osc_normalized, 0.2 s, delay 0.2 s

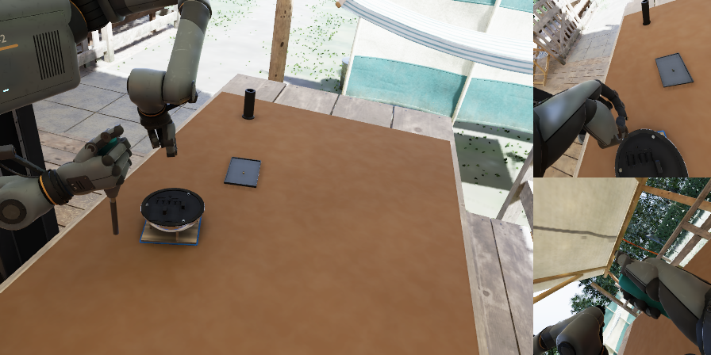R 520 -105 1083, -3 95 31, 98 -3 19, 0, tips 69 94 78, 24 36 85, 6 25 70, -12 22 62. L 447 107 913, 30 -3 -95, 69 -68 24, 0, tips 17 -39 107, 24 -50 109, 6 -44 65, -13 -42 58. Base. Camera 1046 -617 1478, -35 76 -55, 87 48 10

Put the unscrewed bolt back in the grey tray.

[0.000, 0.000, 0.000, 0.000, 0.000, 0.000, 1.00, 0.000, 0.000, 0.000, 0.000, 0.000, 0.000, 0.000, 0.000, 0.000, 0.000, 0.000, 0.000, -0.007, 0.011, 0.032, -0.018, 0.007, 0.220, 1.00, 0.000, 0.000, 0.000, 0.000, 0.000, 0.000, 0.000, 0.000, 0.000, 0.000, 0.000, 0.000, 0.000, 0.000, 0.000]
